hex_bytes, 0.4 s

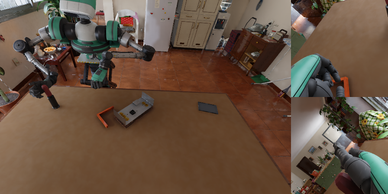R -586 573 631, 72 -7 -69, -70 -10 -71, 0, tips 64 95 80, 23 81 105, 5 84 111, -13 78 106, -32 68 91. L -277 581 704, 0 100 0, 49 0 87, 1, tips 18 -35 106, 18 -59 108, 6 -43 74, -10 -41 66, -22 -39 60. Base. Camera 1515, 5 68 74, 100 -7 0

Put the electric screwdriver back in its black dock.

7FC89C525800800800FFF800800800800800800800800800800800800800800800800800800800800800FC1800800800800800800800800800800800800800800800800800800
